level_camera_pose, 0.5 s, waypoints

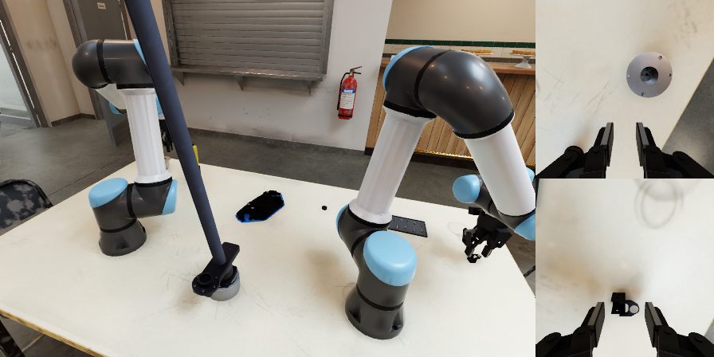R 686 637 691, 0 100 0, 100 0 -3, 46. L -482 542 1309, 0 100 0, -4 0 100, 26. Camera 682, 0 48 88, 100 -1 0
R672659423500600500600500497046 L379635577500600500496500600026

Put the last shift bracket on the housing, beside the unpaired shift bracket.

R672662423500600500600500497046
